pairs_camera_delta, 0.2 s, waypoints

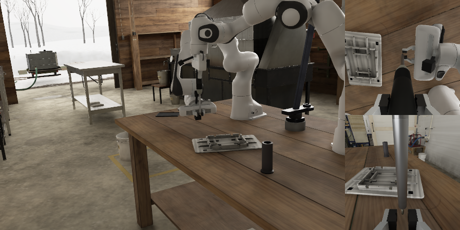R 144 -5 1733, 13 36 -93, -99 10 -10, 14. L 133 -200 1672, 1 97 24, -12 -23 97, 31. Camera 523, -6 -97 -24

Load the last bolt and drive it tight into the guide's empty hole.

R: position x=-2 y=-7 z=+16 | L: position x=-1 y=-19 z=-4 rotation rx=-0.3 ry=-0.1 rz=+0.5 grip=-31
